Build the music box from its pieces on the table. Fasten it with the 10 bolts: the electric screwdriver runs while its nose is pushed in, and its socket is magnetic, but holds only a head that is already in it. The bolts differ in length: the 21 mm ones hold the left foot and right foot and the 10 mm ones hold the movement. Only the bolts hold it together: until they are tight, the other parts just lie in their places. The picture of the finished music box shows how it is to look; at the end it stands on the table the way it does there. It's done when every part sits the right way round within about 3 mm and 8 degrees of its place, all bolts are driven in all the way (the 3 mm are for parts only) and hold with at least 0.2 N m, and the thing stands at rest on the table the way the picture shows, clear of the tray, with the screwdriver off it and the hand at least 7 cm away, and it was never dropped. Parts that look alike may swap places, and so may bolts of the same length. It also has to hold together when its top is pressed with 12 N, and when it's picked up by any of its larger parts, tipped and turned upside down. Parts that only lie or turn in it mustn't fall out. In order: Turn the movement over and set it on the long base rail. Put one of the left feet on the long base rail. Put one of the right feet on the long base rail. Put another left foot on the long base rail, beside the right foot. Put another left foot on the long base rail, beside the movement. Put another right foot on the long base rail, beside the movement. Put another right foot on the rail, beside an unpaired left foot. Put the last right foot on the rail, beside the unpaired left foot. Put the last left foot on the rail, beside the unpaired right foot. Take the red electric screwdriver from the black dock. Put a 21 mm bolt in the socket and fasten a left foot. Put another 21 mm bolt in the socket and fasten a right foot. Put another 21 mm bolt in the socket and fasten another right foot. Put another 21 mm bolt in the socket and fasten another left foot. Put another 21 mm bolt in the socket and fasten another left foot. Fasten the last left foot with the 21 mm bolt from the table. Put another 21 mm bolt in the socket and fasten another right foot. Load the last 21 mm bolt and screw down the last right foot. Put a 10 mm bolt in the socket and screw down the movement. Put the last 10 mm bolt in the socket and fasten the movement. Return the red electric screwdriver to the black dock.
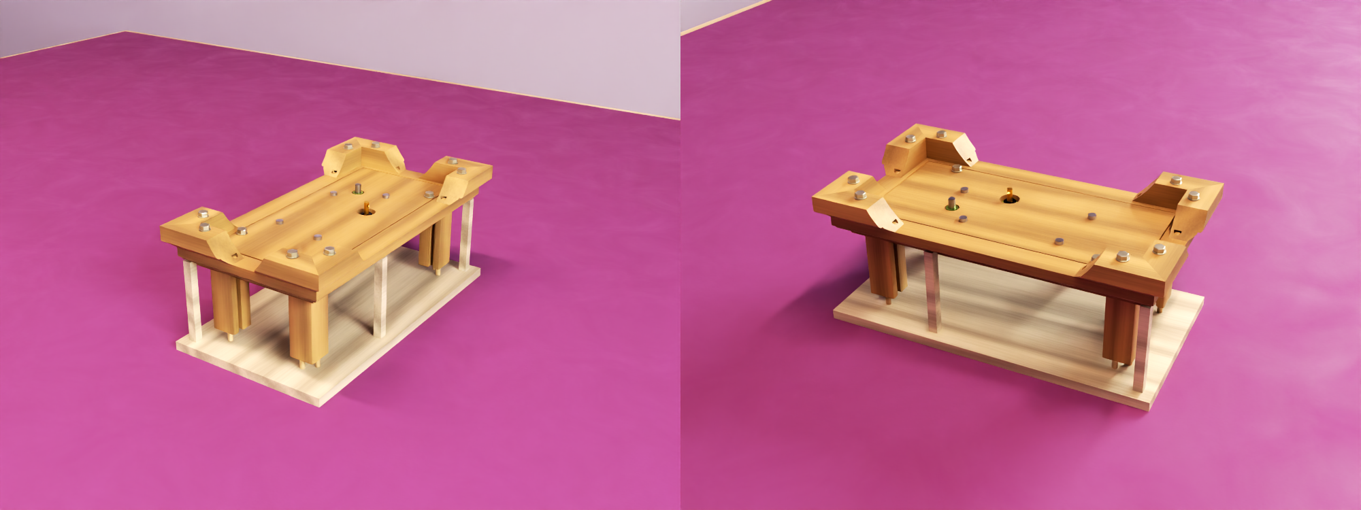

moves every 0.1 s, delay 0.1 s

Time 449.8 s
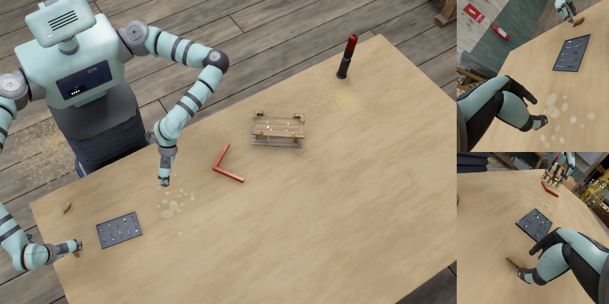C559 R371865370491598515591502542018t512518604i513561605m505536563e317786402 L450844427501600499509501600015t513480604i512441606m506464562e494783510

R499513502
R500510501
R500504501
R500500501
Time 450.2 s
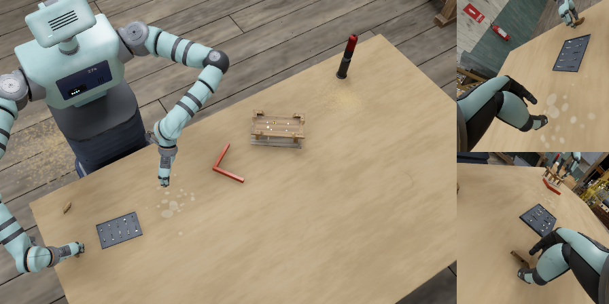C559 R371871370492598515591501542018t512518604i513561605m505536563e318791403 L450844427501600499509501600015t513480604i512441606m506464562e494783510

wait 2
Rt500502500i500497500
Rt500508500i500491500
Rt500511500i501488500
Rt500510501i500494500
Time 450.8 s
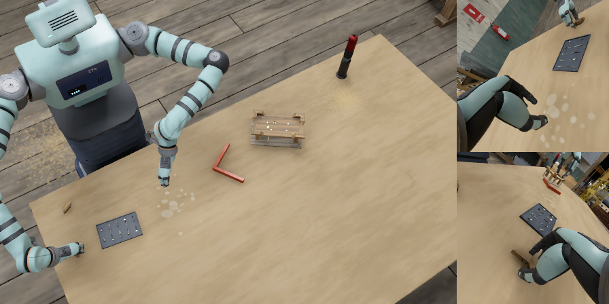C559 R371871370492599515591501542014t513520604i512558605m505536563e319791403 L450844427501600499509501600015t513480604i512441606m506464562e494783510

Rt500502501i500495500
Rt500499499i500497499
Rt500503498i501493498m500500499
Rt501508497i502490497m500500497
